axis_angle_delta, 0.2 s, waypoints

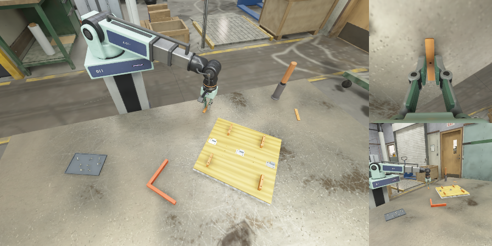R 426 456 16, 0 -1 -100, -70 -71 1, 13. Base. Camera 1029 167 670, -61 16 -77, 26 96 -1

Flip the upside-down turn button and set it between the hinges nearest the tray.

position: 0.0 0.0 0.6; rotation: 0.61 -0.79 -0.05 0.5; gripper: 0.8
base: 0.0 0.0 0.0
